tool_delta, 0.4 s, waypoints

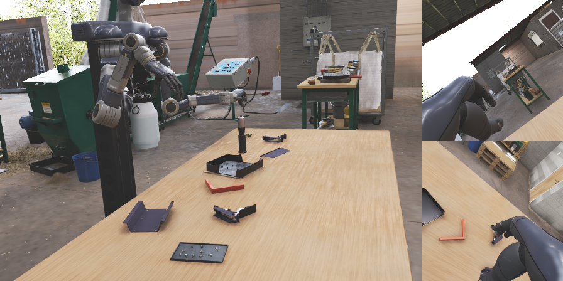R -182 186 1566, 0 100 0, 93 0 -36, 96, tips 15 -12 123, 21 106 124, 4 106 125, -13 107 122, -28 104 102. L 180 357 2414, 36 68 64, -36 73 -58, 13, tips 15 -27 124, 15 -66 125, 6 -44 74, -10 -40 66, -21 -39 60. Base. Camera 580, -1 23 97, 100 6 0

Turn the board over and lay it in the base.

R496497499500500500500 L494490515506499497499t500500500i500500501m500500500r500500500l500500500
